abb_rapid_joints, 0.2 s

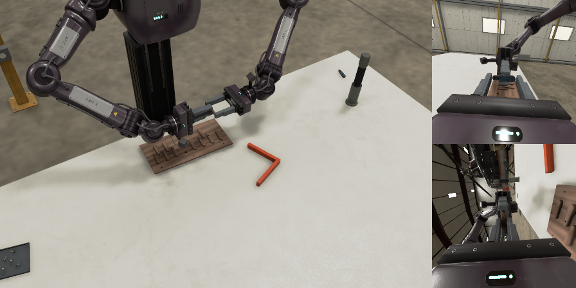R joints 53 55 -96 101 4 44 -39, 411 -5 153, -1 100 -1, -1 -1 -100, 13. L joints 62 54 -110 100 16 45 57, 413 13 151, 0 -100 1, -100 0 0, 54. Torso joints 716. Base. Camera 1348 -524 1148, -58 34 -74, 51 86 0
T_ROB_R: MoveAbsJ [53.0,54.7,-96.1,101.0,4.1,43.6,-39.1], vmax, fine, tool0;
T_ROB_R: g_MoveTo 13.1;
T_ROB_L: MoveAbsJ [61.7,53.6,-109.7,99.6,16.4,44.6,57.3], vmax, fine, tool0;
T_ROB_L: g_MoveTo 53.8;
Set_torso [715.9];
Set_base [0.0,0.0,0.0];

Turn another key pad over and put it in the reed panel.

T_ROB_R: MoveAbsJ [53.0,54.7,-96.1,101.0,4.2,43.7,-39.1], vmax, fine, tool0;
T_ROB_R: g_MoveTo 0.1;
T_ROB_L: g_MoveTo 66.2;
Set_base [0.0,-0.1,0.0];
